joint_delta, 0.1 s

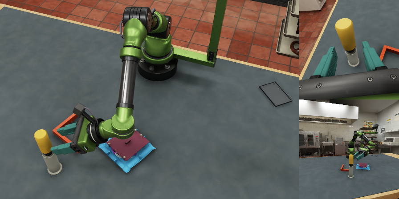R joints -3 46 9 76 -100 89 -89, 563 -105 169, 22 -85 -47, -97 -26 0, 56. Camera 990 333 993, -61 -23 -76, -35 94 0

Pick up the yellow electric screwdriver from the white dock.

R514514497492499480508500
